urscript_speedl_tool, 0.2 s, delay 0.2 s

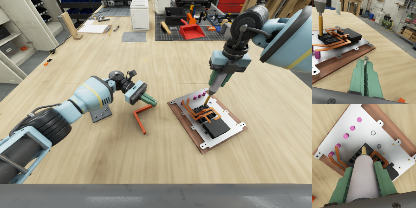R 248 323 361, 0 100 0, 99 0 -16, 36. L -9 410 324, 85 20 -49, -50 0 -87, 3. Base. Head 0 52. Camera 510, 0 79 61, 100 0 0

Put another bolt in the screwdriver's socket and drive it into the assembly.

speedl(in_tool([-0.037, -0.104, -0.100, 0.00, 0.00, 0.00]), a=5) # right
rq_move(210) # right
speedl(in_tool([0.000, 0.000, 0.000, 0.00, 0.00, 0.00]), a=5) # left
rq_move(255) # left
set_base([0.000, 0.000, 0.00])
set_head([0.00, 0.00])
